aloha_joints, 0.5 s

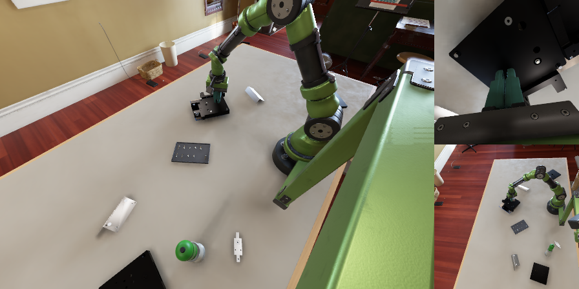R joints -9 33 -16 104 -7 45 41, 443 -46 47, 10 -10 -99, 86 50 3, 6. Camera 28 444 537, 38 -45 -81, -76 -65 0
[-0.163, 0.571, -0.279, 1.813, -0.119, 0.790, 0.714, 0.06]

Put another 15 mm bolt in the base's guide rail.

[-0.163, 0.571, -0.279, 1.813, -0.119, 0.790, 0.714, 0.22]
